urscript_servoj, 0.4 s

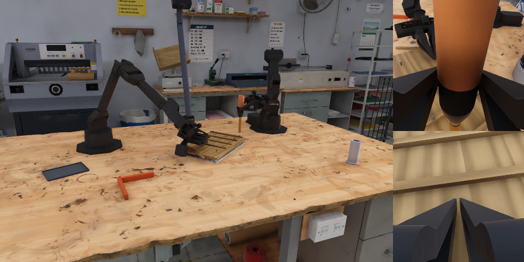R joints 46 30 98 60 57 -114, 281 -30 796, -41 62 -67, 84 55 0, 3. L joints 29 -23 153 96 56 53, 210 196 932, 2 -95 -30, -100 -2 0, 30. Camera 1417 -471 1230, -90 33 -29, 34 94 1
servoj([0.8002, 0.5225, 1.7170, 1.0428, 1.0002, -1.9935]) # right
rq_move(245) # right
servoj([0.4994, -0.4002, 2.6764, 1.6679, 0.9858, 0.9205]) # left
rq_move(140) # left

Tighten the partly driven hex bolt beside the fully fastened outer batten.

servoj([0.6203, -0.3708, 2.5609, 1.7338, 0.8206, 0.9948]) # left
rq_move(179) # left
